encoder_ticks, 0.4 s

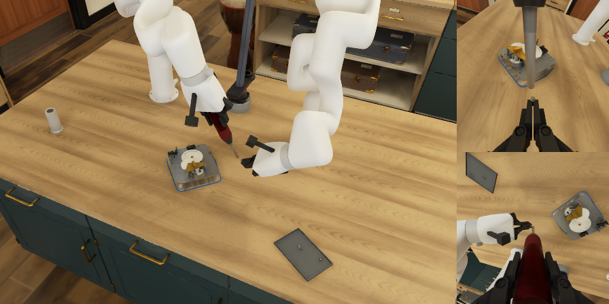R joints 27 29 21 70 10 83 43, 460 131 1067, -23 25 -94, 0 -97 -26, 36. L joints -27 5 18 144 57 67 -128, 402 215 872, -9 -81 -58, -97 -7 25, 2. Camera 1240 532 1739, -67 -31 -68, -43 90 0
2358,2373,2284,2840,2167,2989,2532,36,1736,2102,2254,3683,2696,2811,588,2

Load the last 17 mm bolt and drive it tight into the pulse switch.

2358,2374,2284,2839,2168,2989,2532,20,1741,2104,2258,3687,2706,2800,584,0
